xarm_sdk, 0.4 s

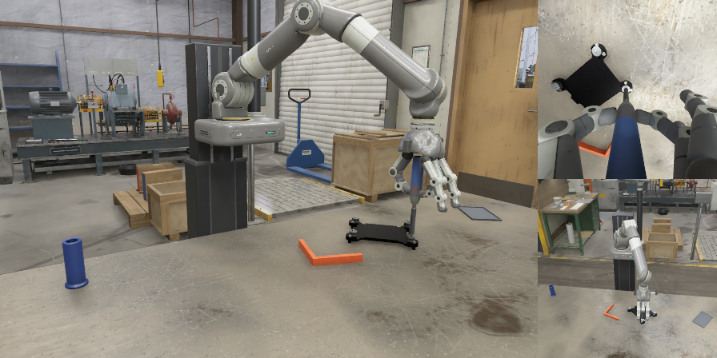R 681 233 152, 1 -1 -100, 100 6 1, 23, tips 0 -26 158, 30 94 176, 0 20 160, -30 94 176. Base. Camera 1335 -644 426, -83 52 -22, 53 85 0
arm.set_servo_cartesian([680.6, 232.7, 152.4, 179.7, 0.5, 93.6])
arm.set_gripper_position(126)
arm.move_thumb(0.0, -26.0, 157.5)
arm.move_index(30.3, 94.1, 176.0)
arm.move_middle(0.0, 19.9, 160.0)
arm.move_ring(-30.3, 94.3, 176.3)
base.move(0.0, 0.0, 0.0)

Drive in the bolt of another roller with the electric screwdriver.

arm.set_servo_cartesian([680.4, 232.6, 154.3, 179.6, 0.5, 93.6])
arm.set_gripper_position(43)
arm.move_thumb(0.0, -10.6, 149.7)
arm.move_middle(0.0, -4.9, 145.1)
arm.move_ring(-30.3, 94.2, 176.3)
base.move(0.2, 0.0, 0.0)
